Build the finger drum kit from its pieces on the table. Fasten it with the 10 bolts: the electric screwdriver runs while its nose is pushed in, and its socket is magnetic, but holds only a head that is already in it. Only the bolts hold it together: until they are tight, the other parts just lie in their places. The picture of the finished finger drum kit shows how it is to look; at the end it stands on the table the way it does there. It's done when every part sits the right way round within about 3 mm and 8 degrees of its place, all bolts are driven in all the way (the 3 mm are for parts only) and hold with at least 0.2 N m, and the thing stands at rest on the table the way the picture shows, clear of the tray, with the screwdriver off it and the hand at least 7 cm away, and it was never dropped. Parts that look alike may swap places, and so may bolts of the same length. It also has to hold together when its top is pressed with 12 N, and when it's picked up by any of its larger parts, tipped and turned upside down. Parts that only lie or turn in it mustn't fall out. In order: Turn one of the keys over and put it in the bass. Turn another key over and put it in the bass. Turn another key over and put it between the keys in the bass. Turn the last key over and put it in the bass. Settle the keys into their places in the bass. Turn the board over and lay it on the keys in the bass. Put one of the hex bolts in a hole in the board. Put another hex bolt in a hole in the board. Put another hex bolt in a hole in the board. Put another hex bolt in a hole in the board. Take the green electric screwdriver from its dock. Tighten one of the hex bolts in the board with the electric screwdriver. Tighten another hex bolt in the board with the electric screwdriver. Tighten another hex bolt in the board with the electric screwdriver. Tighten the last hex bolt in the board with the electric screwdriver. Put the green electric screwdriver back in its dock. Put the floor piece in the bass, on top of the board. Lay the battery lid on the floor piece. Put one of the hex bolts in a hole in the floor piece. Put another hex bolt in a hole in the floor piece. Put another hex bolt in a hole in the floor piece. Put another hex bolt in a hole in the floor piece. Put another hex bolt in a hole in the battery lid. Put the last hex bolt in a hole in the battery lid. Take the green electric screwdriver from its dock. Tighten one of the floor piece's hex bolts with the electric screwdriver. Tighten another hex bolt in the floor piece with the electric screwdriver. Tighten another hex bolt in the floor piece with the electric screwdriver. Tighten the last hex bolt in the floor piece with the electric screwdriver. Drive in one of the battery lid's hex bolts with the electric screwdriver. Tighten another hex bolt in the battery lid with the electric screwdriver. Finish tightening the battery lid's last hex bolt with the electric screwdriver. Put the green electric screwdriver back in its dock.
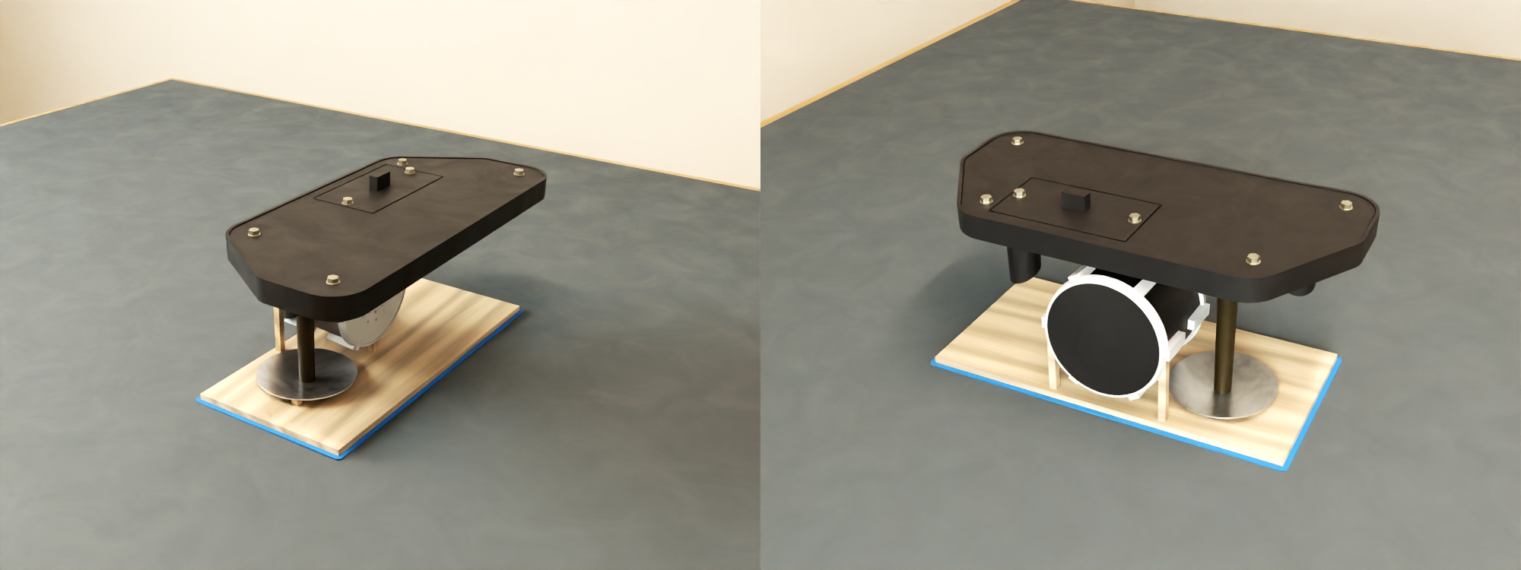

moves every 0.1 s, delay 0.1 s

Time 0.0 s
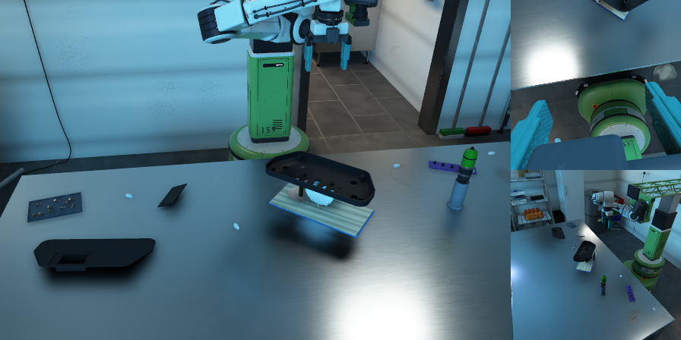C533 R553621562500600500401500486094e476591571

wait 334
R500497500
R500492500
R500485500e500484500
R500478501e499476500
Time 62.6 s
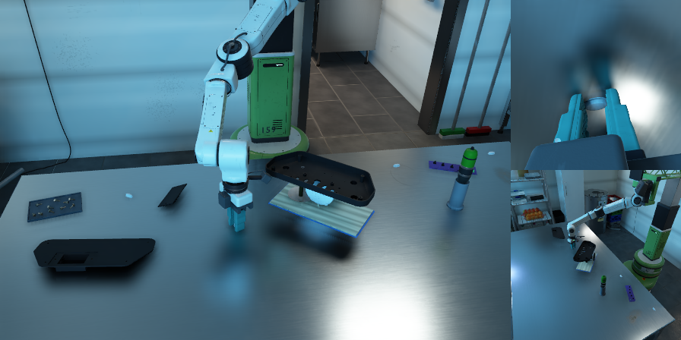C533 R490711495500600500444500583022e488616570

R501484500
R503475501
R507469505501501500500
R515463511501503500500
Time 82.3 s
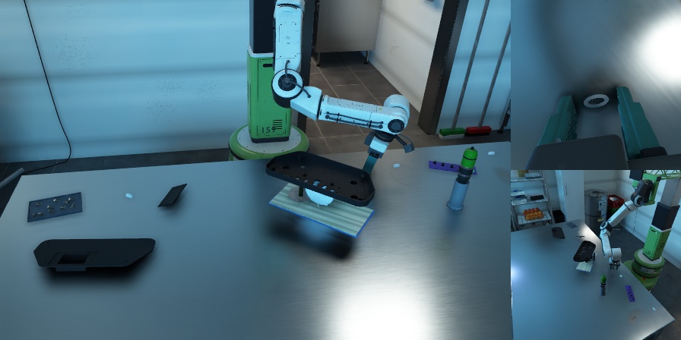C533 R597709569480598509542500591042e526641574

R501497499495500488500
R502497499493499484497
R502497499491499481500
R502497500490499478500
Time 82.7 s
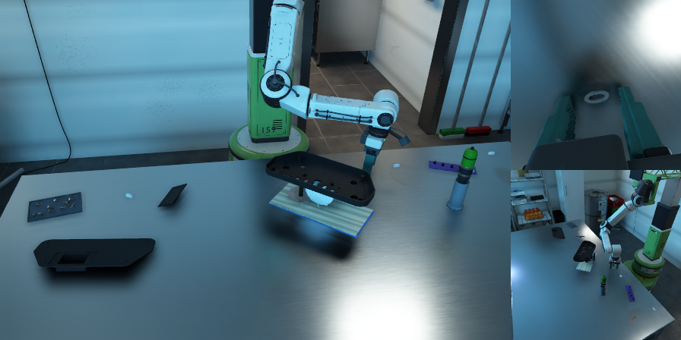C533 R598708568499600500541500591045e514643579

R502497500490499476497
R502497500490499477497
R502497500491499480500
R501498500493499484500
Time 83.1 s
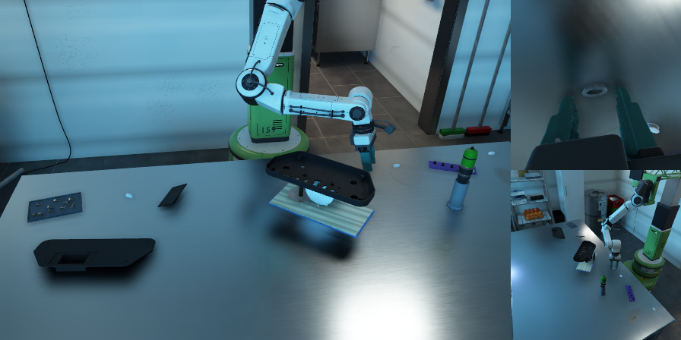C533 R598707568531594486540500592042e496645591

R500499500495499488497e481503519
R500502500497500493500
R500505500498500496500
R500505500
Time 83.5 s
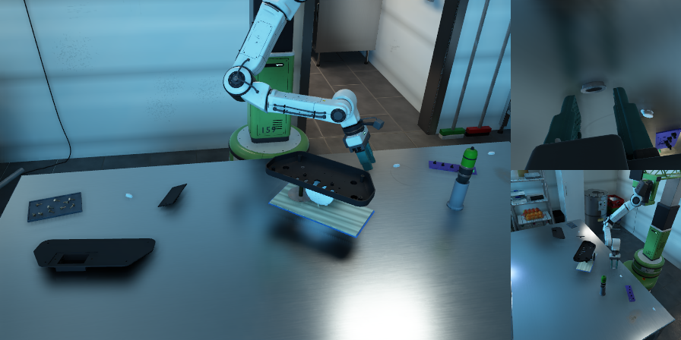C533 R599707568545587480540500592035e491646597

hold
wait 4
R500500500500500500497
hold
hold
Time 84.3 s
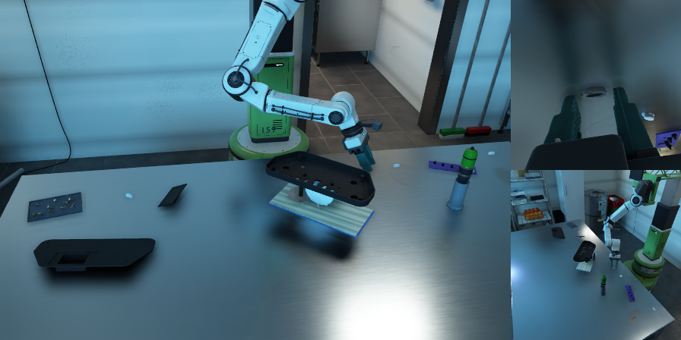C533 R599709568546586480539500592035e491646597

R500500500500500500497
hold
R500499500500500500497
hold
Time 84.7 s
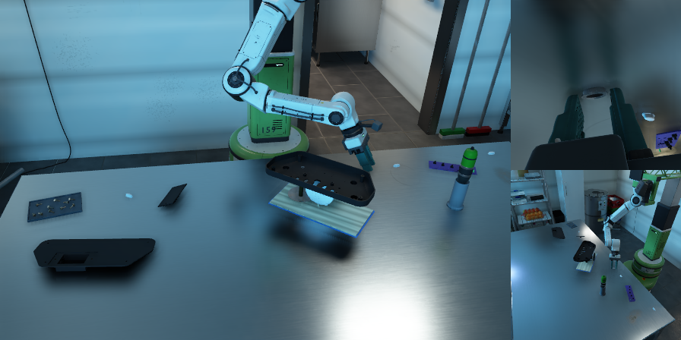C533 R599709568546586480539500592026e491646597

R500499500500500500497
R500500500
R500500500500500500497
hold
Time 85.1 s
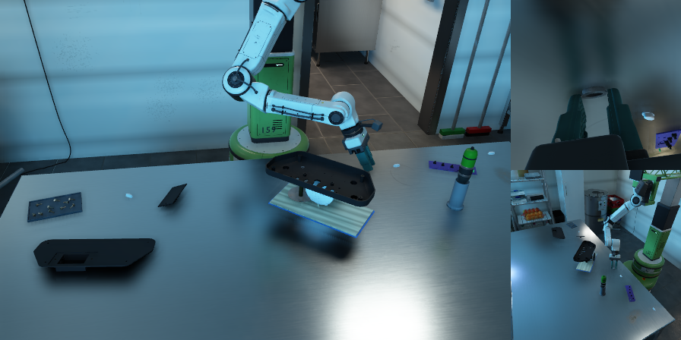C533 R599708568546586480539500592024e491646597

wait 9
R499495500
R499489499
R497482497
R495476494
R488472488500501500500
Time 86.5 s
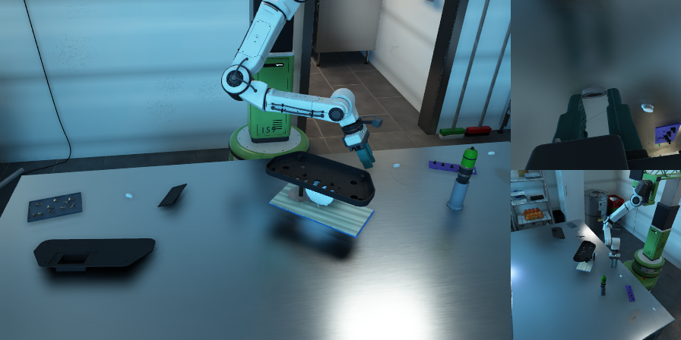C533 R598703567546586480539500592024e489644595

R481470482500502500500
R476468476500502500500
R473467473500502500500
R471467472500502500500e480478496
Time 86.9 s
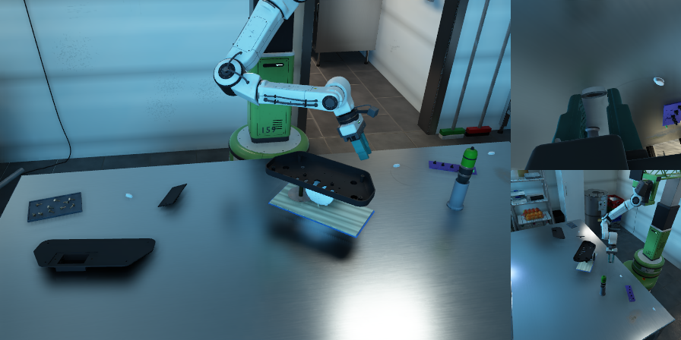C533 R588688557545586478542501591024e481635592

R470468471500502500500
R469469470500503500500
R469470470500503500500
R469472469500503500500
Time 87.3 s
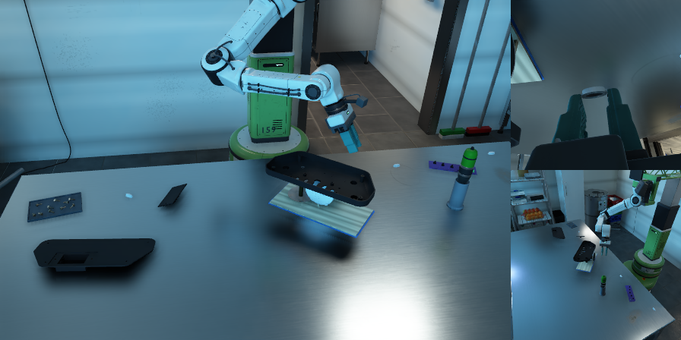C533 R575675545545586477546500589024e472626591

R469474468500503500500
R467479466500503500500
R465484465500503500500e490488504
R464491464500503500500
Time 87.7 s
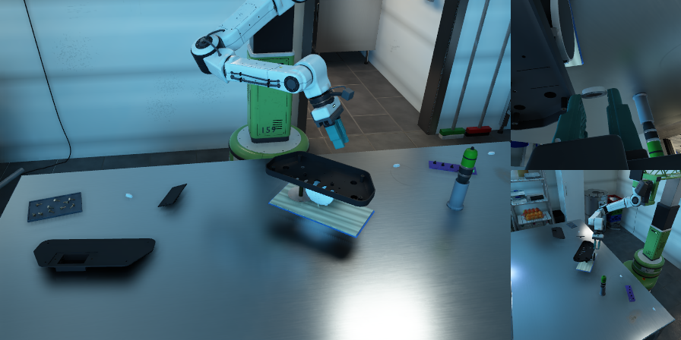C533 R561666530543587475549500587024e467618591

R463497465500504500500
R465501466
R468503469499503500500
R476509476
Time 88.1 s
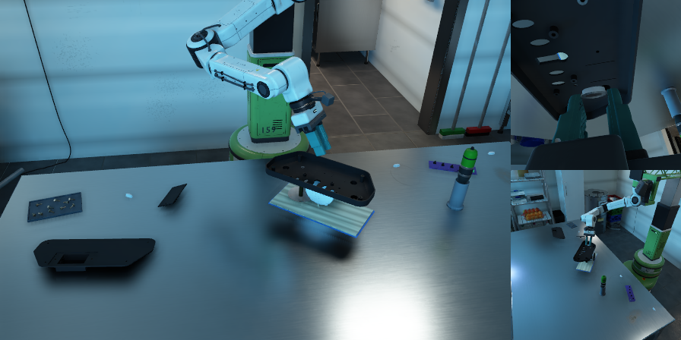C533 R546666516542587473553500585024e465616592

R484516485
R492518493
R496515497
R499508499
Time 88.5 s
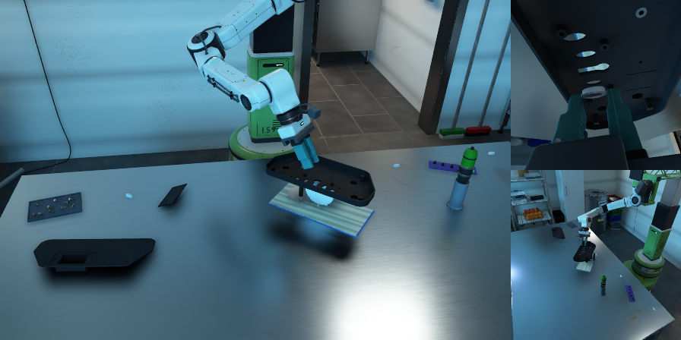C533 R542672512542586473554501584024e466618593

hold
hold
hold
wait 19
R500502500
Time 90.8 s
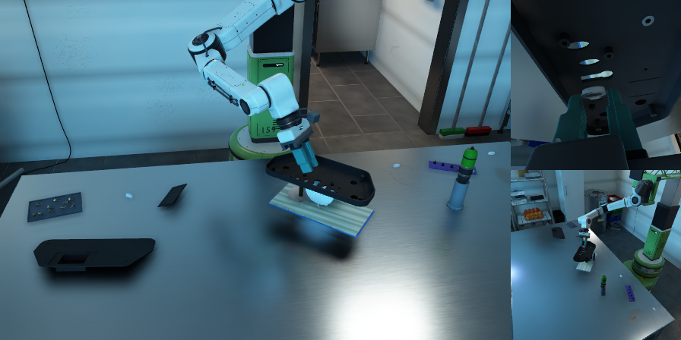C533 R542673512542586472554501584024e466619593

R499507500
R499511500
R499513500501501500500
R500513500
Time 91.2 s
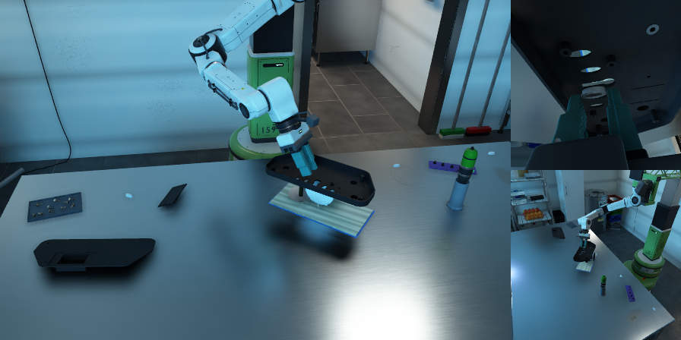C533 R541677511542587473554500584024e467620594

R500512499
R500508499
R499504500
R500501501500500499500
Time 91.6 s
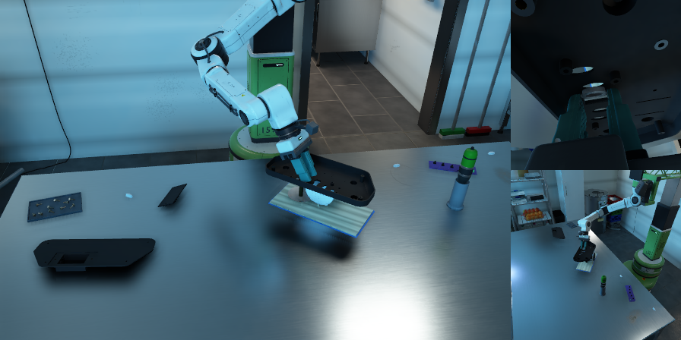C533 R541681511542587473554500584024e468622594

hold
R500500500
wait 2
R500499500
R500500500
R500502500
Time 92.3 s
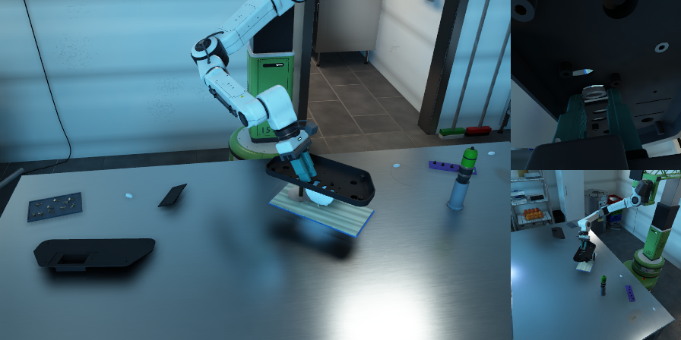C533 R541681511543586473554499584024e468623594

R500503500
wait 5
R500500500500500500503
hold
hold
hold
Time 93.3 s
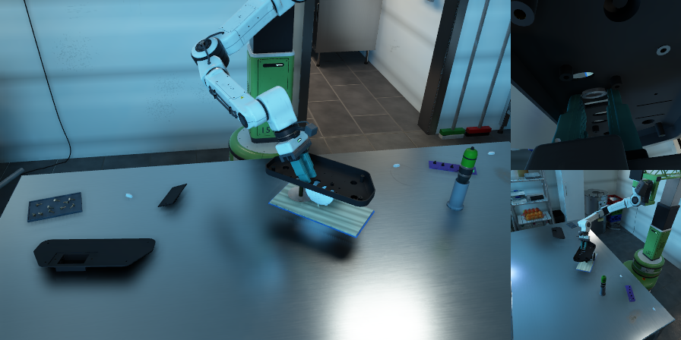C533 R541682511543586473554499584024e468623594

hold
hold
hold
hold
